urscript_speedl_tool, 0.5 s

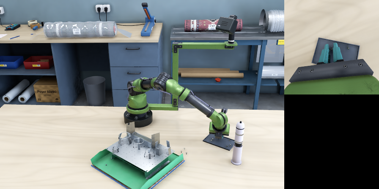R 368 878 1340, 18 78 60, 96 0 -29, 15. Camera 907, -2 42 91, 100 4 0

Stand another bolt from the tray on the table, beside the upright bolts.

speedl(in_tool([0.002, 0.003, -0.008, 0.01, 0.64, 0.01]), a=5)
rq_move(214)
